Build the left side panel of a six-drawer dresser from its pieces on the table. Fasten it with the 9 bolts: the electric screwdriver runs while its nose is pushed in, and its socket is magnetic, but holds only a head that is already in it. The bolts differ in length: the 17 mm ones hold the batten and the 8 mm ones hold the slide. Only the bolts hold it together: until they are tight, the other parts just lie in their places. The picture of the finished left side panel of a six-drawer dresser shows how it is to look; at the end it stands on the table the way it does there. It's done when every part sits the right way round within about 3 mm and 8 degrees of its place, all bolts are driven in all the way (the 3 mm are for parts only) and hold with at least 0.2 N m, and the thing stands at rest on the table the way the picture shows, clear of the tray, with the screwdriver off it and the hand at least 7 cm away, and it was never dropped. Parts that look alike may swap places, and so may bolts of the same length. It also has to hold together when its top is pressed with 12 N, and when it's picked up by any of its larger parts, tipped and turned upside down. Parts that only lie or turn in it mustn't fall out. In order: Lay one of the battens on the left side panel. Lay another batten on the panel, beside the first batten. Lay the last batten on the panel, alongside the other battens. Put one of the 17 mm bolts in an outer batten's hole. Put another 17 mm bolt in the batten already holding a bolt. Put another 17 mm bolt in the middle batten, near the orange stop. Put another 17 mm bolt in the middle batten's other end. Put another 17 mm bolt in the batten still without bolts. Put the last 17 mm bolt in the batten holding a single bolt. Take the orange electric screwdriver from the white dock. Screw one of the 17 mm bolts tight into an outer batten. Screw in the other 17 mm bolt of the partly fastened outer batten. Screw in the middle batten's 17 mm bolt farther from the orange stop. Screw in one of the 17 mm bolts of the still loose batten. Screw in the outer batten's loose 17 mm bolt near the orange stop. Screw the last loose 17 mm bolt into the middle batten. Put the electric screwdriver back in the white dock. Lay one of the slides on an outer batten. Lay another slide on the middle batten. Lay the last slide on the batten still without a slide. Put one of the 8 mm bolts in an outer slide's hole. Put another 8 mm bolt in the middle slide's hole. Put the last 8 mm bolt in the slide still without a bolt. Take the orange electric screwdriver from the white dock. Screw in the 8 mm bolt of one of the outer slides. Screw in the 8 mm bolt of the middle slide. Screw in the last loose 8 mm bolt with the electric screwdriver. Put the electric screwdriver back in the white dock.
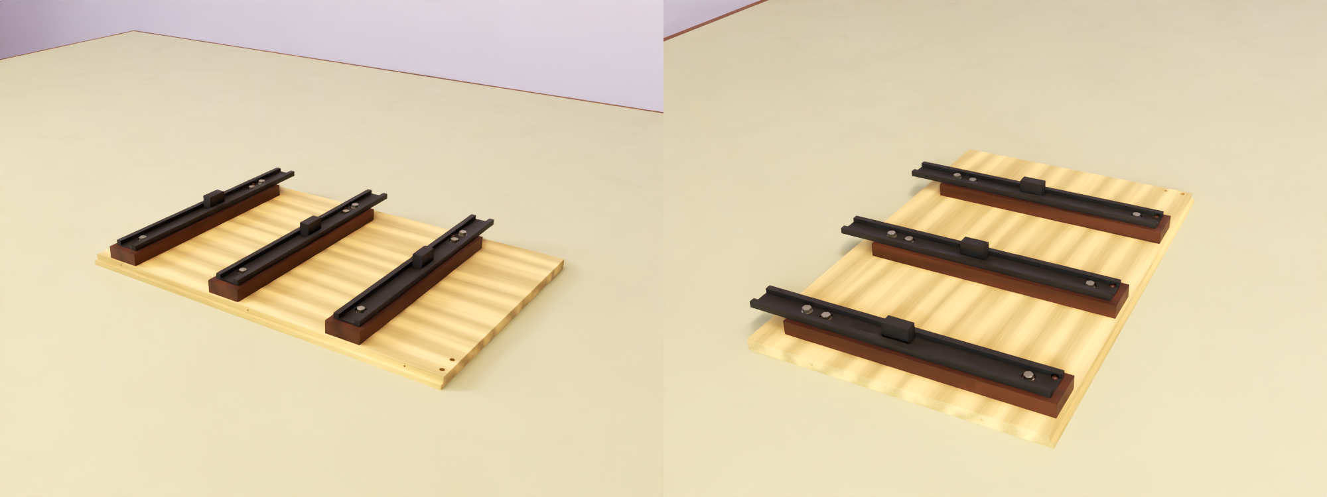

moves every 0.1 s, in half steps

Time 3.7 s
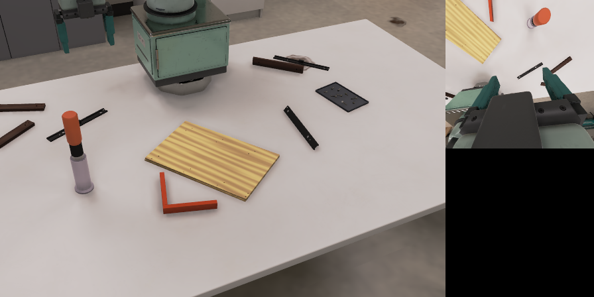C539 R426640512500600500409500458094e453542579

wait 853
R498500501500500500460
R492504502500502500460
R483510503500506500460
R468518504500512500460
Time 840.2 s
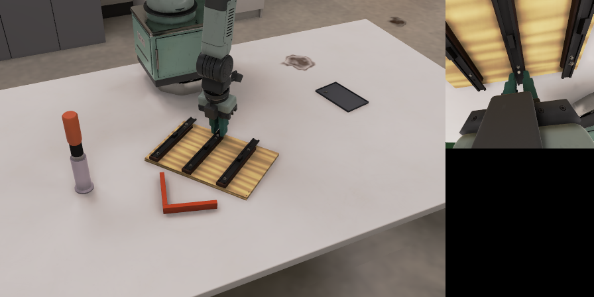C539 R504716533507599513412500547024e502578543

hold
hold
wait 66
R499494498
R500488500
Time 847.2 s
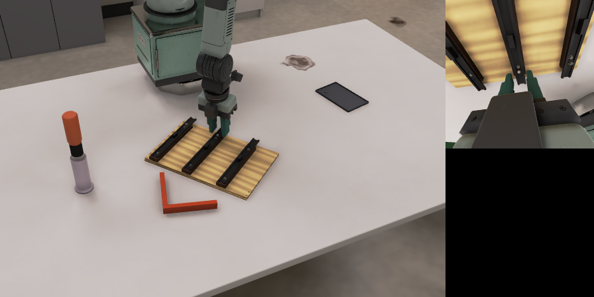C539 R504715533507599513412500547030e502578544

R507482505502494499500
R518476513502488499500
R534470520505480497500
R549468530508470498504
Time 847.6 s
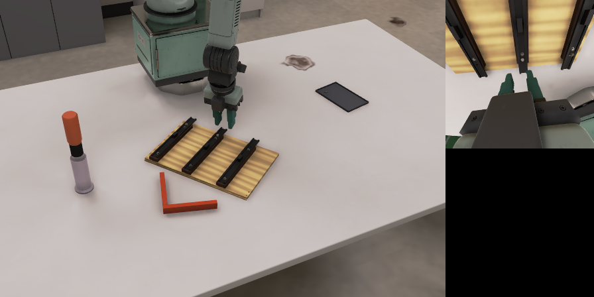C539 R509709537507598516407500537030e505574549

R563472540510462497500
R572478552512454498500
R575486561515450498500
R578490566515446498500
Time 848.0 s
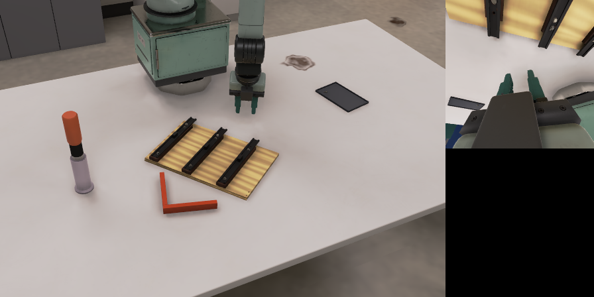C539 R525705548501596527400500503034e516572559

R576494567516446500500
R580496570517446502500
R580496566515448503500
R580494561514448504500
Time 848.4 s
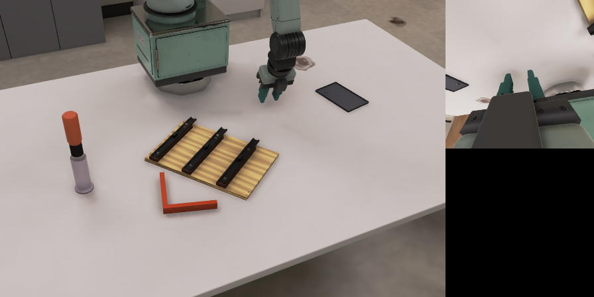C539 R540704561488593535405500468034e528575569

R579494559513448507500e556530556
R582498562514446508500
R579504559514448508500
R579508559512448509500
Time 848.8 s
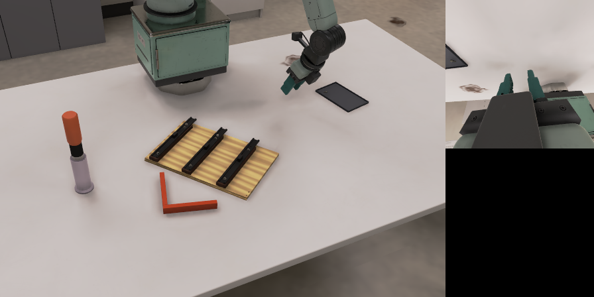C539 R559704576466588535428500430034e540583580

R579508559510448510500
R578508558509450511500
R580512558509448511500
R579516557506450510500
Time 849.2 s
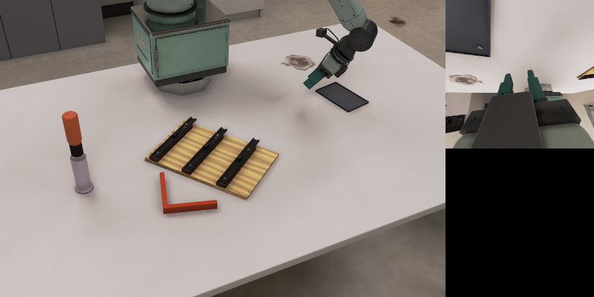C539 R576706588447582523460500408034e550598591

R574520551504454511500
R565522544503460510500
R551524534502468508500
R539522524501478506500
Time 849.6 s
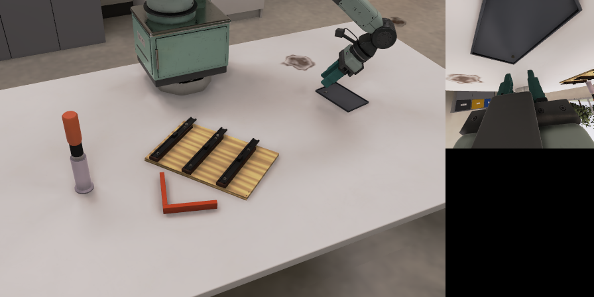C539 R588710597437577509487500401034e556620601

R521518513500488504500
R510514506501494502500
R503506501
hold
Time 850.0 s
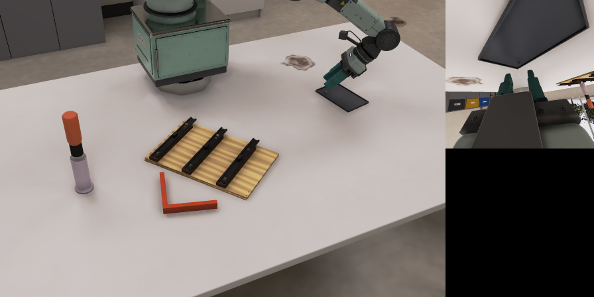C539 R590713598436576506491500400034e557630603

hold
hold
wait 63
R500502500500500500477
R500504500500502500500
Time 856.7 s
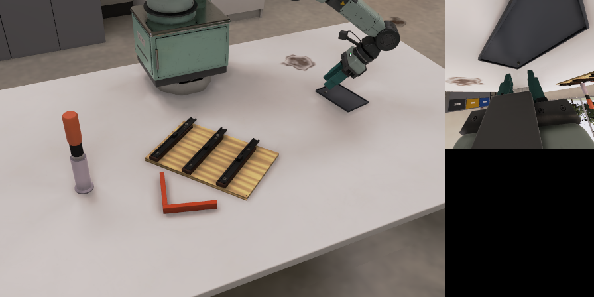C539 R590713598436576506490500400034e557630603

R497506499500504500500
R495510498500508500500
R494512501500510500500
R494514501500510500500
